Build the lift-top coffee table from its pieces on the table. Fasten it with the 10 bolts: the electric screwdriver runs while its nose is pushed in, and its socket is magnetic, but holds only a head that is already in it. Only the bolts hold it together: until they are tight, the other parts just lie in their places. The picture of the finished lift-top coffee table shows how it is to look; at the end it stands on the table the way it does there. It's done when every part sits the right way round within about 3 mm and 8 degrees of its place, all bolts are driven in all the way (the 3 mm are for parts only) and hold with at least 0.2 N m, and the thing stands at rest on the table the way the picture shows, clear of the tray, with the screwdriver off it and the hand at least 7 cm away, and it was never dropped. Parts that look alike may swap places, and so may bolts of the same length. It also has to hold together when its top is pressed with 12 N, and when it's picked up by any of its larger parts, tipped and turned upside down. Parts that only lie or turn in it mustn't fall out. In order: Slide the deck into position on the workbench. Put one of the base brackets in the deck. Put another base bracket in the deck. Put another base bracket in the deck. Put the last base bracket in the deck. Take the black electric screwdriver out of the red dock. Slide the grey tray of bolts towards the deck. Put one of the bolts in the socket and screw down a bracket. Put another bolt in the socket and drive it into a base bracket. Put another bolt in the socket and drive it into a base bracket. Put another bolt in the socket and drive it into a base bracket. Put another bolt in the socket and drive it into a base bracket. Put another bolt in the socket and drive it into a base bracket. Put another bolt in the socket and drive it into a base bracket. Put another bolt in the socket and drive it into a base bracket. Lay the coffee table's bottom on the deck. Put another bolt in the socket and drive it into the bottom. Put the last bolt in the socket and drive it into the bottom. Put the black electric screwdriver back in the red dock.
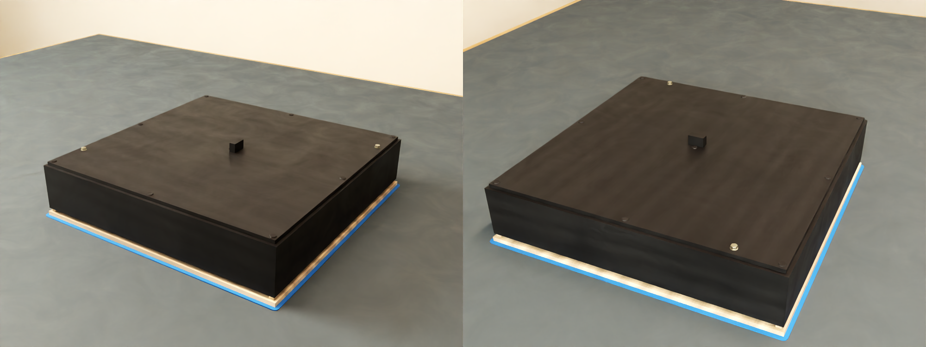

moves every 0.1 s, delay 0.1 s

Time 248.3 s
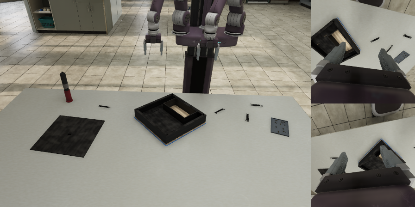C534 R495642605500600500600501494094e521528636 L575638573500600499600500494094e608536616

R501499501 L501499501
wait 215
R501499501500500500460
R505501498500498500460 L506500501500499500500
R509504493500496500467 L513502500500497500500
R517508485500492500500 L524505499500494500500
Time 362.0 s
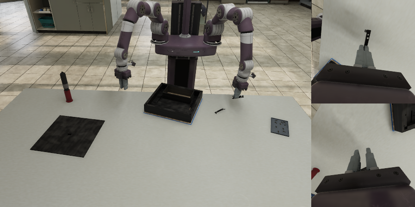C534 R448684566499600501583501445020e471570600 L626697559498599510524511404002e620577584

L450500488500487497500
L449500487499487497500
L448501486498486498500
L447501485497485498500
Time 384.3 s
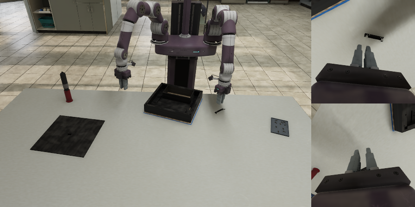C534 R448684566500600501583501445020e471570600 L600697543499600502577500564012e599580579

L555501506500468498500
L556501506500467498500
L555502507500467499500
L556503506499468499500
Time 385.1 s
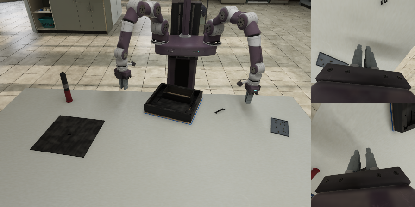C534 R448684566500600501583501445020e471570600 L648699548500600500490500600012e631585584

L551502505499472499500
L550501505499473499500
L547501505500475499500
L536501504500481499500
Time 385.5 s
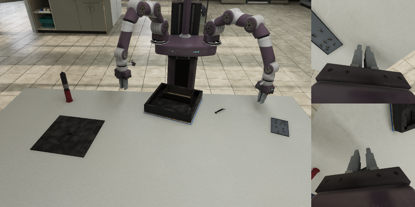C534 R448684566499600501583501445020e471570600 L666700549500600500457500590012e640588586

L524500502500488499500
L512499501500494499500
hold
hold
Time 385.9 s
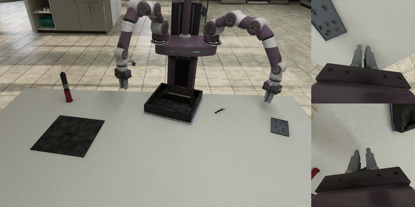C534 R448684566499600501583501445020e471570600 L675700550500600500443500582012e646592588

hold
hold
hold
B500499500
B500493500
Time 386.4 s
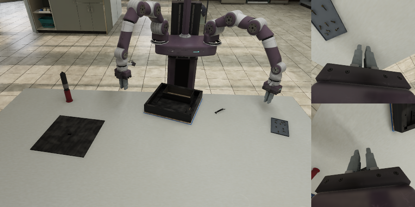C534 R448684566499600501583501445020e471570600 L675700550500600500443500582012e646592588

B500481500
L498498501 B500468500
B500456500
B500447500
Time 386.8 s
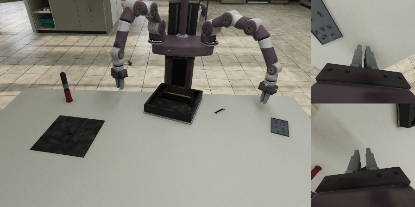C534 R440684567499600501583501445020e463570600 L667701550500600500443500582012e639592589

B500440500
B500436500
B501433500
B501433500
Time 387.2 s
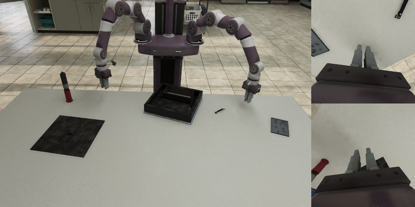C534 R414684569499600501583501444020e440570602 L641700552500600500443500582012e615592590

B500437500
B500443500
B500452500
B500462500
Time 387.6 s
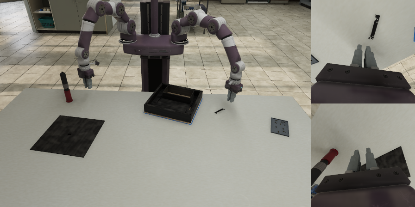C534 R388684570500600501583501445020e414570603 L615700553501600500443501582012e589592592

B500475500
B500488500
hold
hold
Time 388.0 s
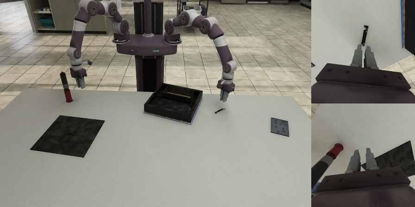C534 R379684571500600501583501445020e402570604 L606700554501600500443501582012e578593592

hold
hold
hold
hold
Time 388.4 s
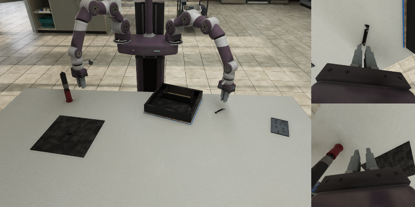C534 R380684571499600501583501445020e402570604 L607700554500600500443500582012e578592592

hold
hold
hold
hold
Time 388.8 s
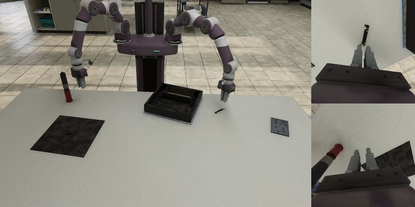C534 R380684571499600501583501445020e402570604 L607700554501600500443500582012e578592592

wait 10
L500501501
L499505501
L499510501
L499516501
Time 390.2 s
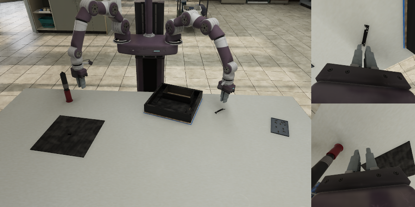C534 R380684571499600501583501445020e402570604 L607703554500600500443500582012e578594592

L499520501
L499522500
L499522500
L499521500
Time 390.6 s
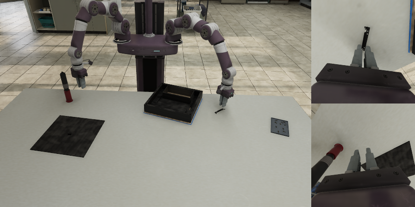C534 R380684571499600501583501445020e402570604 L607711554500600500443500582012e578600591

L499518501
L500514501
L500510501
L500507501
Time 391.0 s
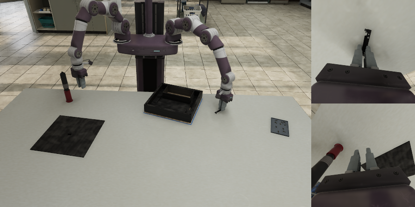C534 R380684571499600501583501445020e402570604 L607718554500600500443500582012e579608590

L499504502
L499502502
L499501502
hold
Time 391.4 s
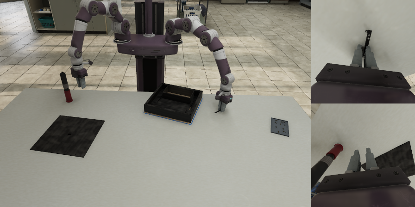C534 R380684571499600501583501445020e402570604 L606720554501600500443500582012e579610590

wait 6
L499499501
L499499501500500500497
L499498501
L500497501
L500497501
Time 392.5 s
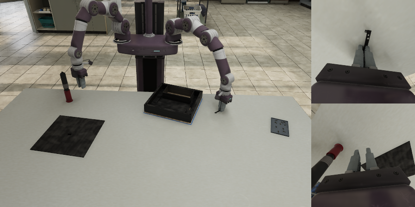C534 R380684571499600501583501445020e402570604 L606720554501600500443500582007e579609590

hold
hold
L500499501500500500497
hold
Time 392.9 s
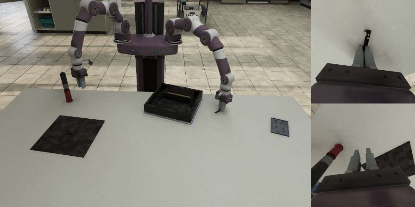C534 R380684571499600501583501445020e402570604 L606719554501600500443500582007e579609590

hold
L499499501500500500505
hold
L499499501500500500505
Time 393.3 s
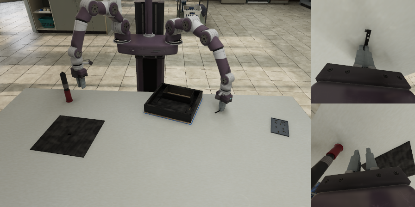C534 R380684571499600501583501445020e402570604 L606719554501600500443500582003e579609590

hold
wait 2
L500499501500500500505
hold
hold
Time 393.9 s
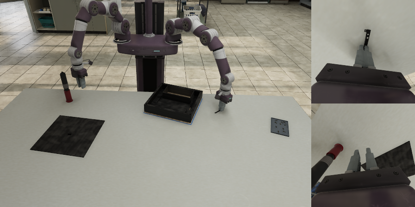C534 R380684571499600501583501445020e402570604 L606719554501600500443500582002e579609590

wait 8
R500498501500500500536
R499494501 L500496501
R498487502 L500491501
R497476502500501500500 L499482501
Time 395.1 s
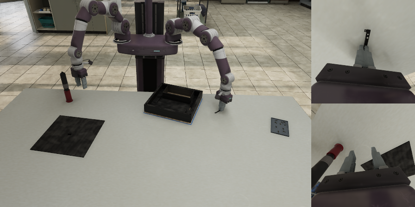C534 R380683571499600501583501445056e403569604 L606719554501600500443500582002e579608590

R496466503 L498475501500502500500
R495458504500502500500 L495473502500509500500
R494455505500502500500 L491474502500516500500
R489458505500503500500 L486477503500524501500
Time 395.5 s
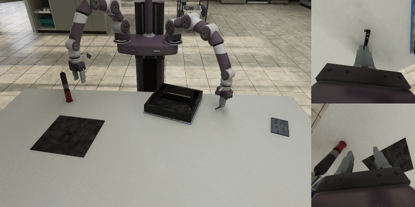C534 R379670571499600501582501443056e405561609 L605710554501600500448501585002e578600591

R482465507500505499500 L483479502500530501500
R472477511500508499500 L481481503501534500500
R464488515500510500500 L480482503501536500500
R458495518501511500500 L478482503500538500500
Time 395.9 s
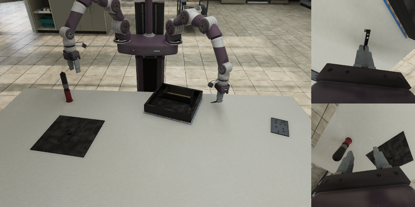C534 R372656574500600500578500437056e405554616 L599702555501600499486501599002e574590591

R456498519501511500500 L478481503500539501500
R460501518500511500500 L479482503501538501500
R466503516500509501500 L479483503501537501500
R476503512500506501500 L479483503500537500500
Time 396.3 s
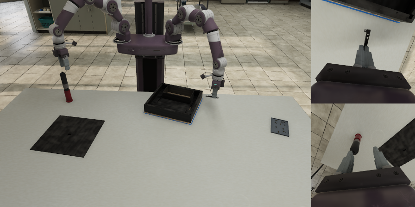C534 R354655581500600501567500426056e396557619 L590694556501600499540500592002e568581592

R485502508500504501500 L480482503500537500500
R493501504 L481483503500535501500
L483484502501532501500
L488488502501523500500
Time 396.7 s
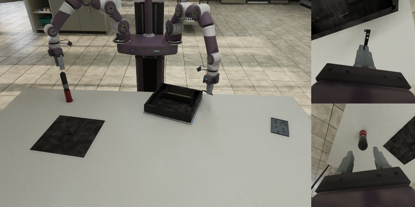C534 R347656585500600501562501422056e392560620 L582687557501600499581500559002e563573594

L493493502500514500500
L497497501500507501500
hold
L501499501500500500500
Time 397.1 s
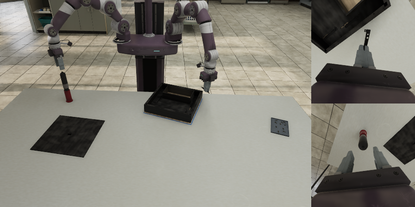C534 R347656585500600501562501422056e392560620 L578684558500600499593500537002e560570595

L501499501
hold
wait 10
R500500501
R501503501
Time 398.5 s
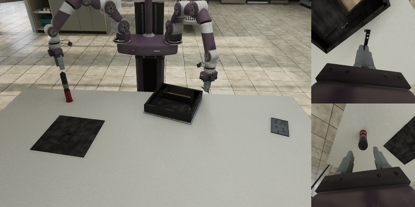C534 R347656585500600501562501422056e392560620 L578684558501600499593500537002e560570595

R501507501
R502513501
R502517502
R502521502
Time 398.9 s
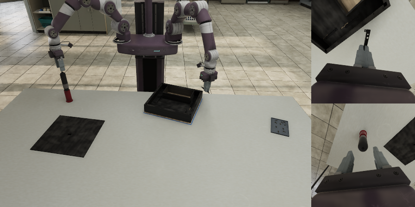C534 R347659585500600501562501422056e391561620 L578684558500600499593500537002e560570595

R501523502
R501526501
R500527501
R500529501
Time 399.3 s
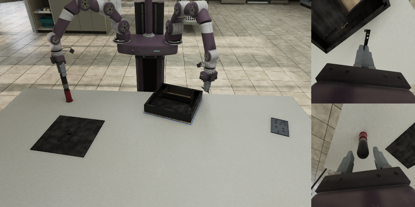C534 R348669585500600501562501422056e388566617 L578684558500600499593500537002e560570595

R500527501
R501523501
R501516501
R501510501
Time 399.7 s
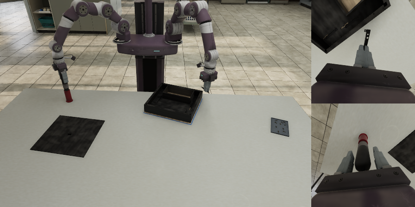C534 R348681585500600501562501422056e385574615 L578684558501600499593500537002e560570595

R500504500
hold
hold
hold
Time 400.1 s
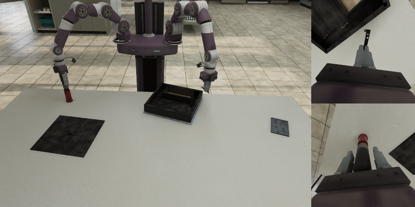C534 R348684585500600501562501422056e385576614 L578684558501600499593500537002e560570595

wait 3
R500499501500500500460
R500499501500500500460
R501499501500500500460
hold
hold
R500499501500500500460
R501500501500500500490
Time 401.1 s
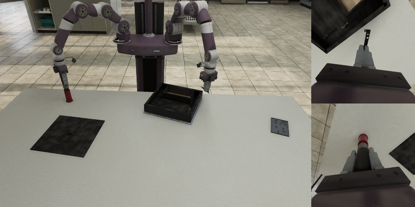C534 R348684585499600501562501422035e385576614 L578684558501600499593500537002e560570595

R501500501500500500490
R501500501499500500490
hold
hold
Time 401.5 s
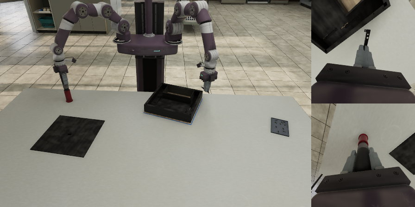C534 R348684585499600501562501422035e385575614 L578684558500600499593500537002e560570595

R501500500500500499500
hold
hold
hold
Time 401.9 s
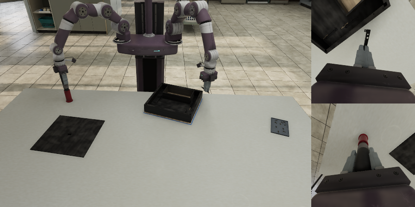C534 R348684585499600501562501422035e385576614 L578684558501600499593500537002e560570595

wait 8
R501497501 L497500501500501500500
R501493501 L491501501500502500500
R501483500 L481503500500505500500
R501472500 L470505501501508500500
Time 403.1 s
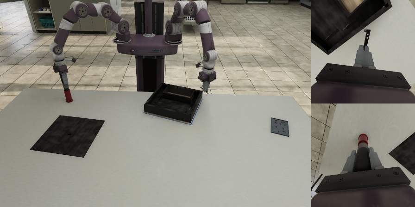C534 R348683585500600501562501422035e385575615 L576684558501600500593499536002e559570594

R500462500 L461506501502511501500
R500458501 L453507501503514501500
R500457501 L449509501503515501500
R501458501 L447509501503516501500
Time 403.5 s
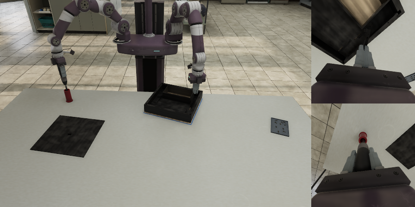C534 R348668585500600501562501422035e388567617 L558687558501600503598498519002e550570591

R504458500500499500500 L447509501502516501500
R510459499500498500500 L450509501501516501500
R520462495500496500500 L450509500501516500500
R534471489500492500500 L449509499500516500500
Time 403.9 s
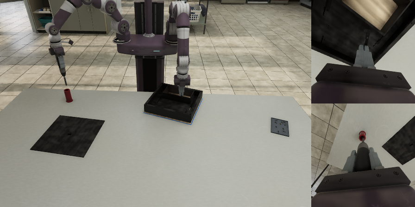C534 R350652584500600501564501423035e394557621 L537691558502600505600498496002e536572588

R543481483500489500500 L448510498499516500500
R547490479500487500500 L447510497498516501500
R545500479500487500500 L450509497497515501500
R539511482500489499500 L454507497497513501500
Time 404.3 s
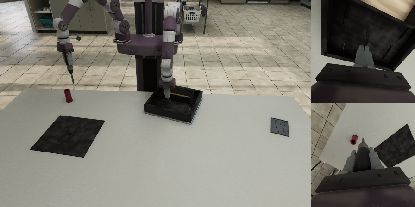C534 R367646577499600501575501434035e404551621 L515696557505600503596496474002e521576587

R530523487500492499500 L462506498498511501500
R519536492499494500500 L473504498498508501500
R513544495499496500500 L484502499499505501500
R509546497 L493500500
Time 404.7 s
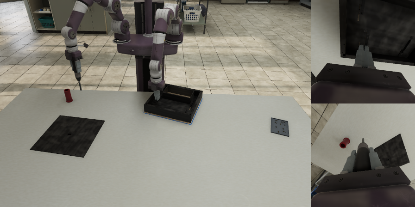C534 R377658572499600501582501443035e408554615 L501698556505600500592496461002e510580588

R507539498500498500500
R505527499
R504514500
R502505501
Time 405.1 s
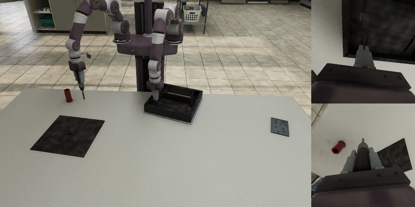C534 R380673570500600501583501444035e405563608 L500698555504600500592496460002e509580588

hold
hold
L501499500
hold
hold
